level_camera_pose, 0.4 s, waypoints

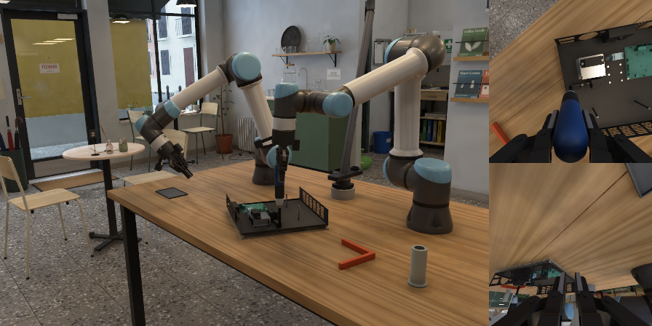R -257 432 1740, 64 76 -13, 19 0 98, 12. L 110 355 1376, -8 100 0, -3 0 100, 32. Camera 567, -1 22 97, 100 3 0
R436608685564576487519500598012 L528589594492600500497500600032

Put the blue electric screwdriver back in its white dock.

L528581593492600500497500600000
